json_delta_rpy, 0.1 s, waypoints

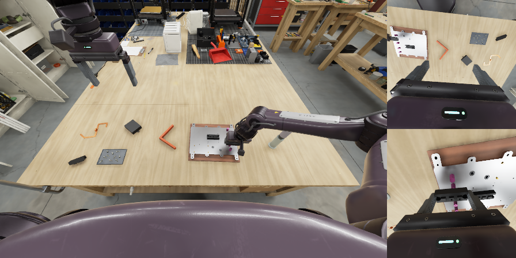R 487 -228 83, 25 -1 -97, 8 100 1, 76. L 477 242 487, 0 0 -100, 0 100 0, 110. Base. Head 0 55. Camera 128 -1 730, 57 0 -82, 0 -100 0

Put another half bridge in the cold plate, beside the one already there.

{"right": {"position": {"x": 20.4, "y": 65.6, "z": 6.4}, "rotation": {"roll": -0.1, "pitch": -0.1, "yaw": -1.6}, "grip": 0.60}, "left": {"position": {"x": -0.5, "y": 0.1, "z": -0.9}}, "base": {"forward": 0.0, "left": 0.1, "turn_left": 0.0}, "head": {"pan": 0.3, "tilt": 0.0}}
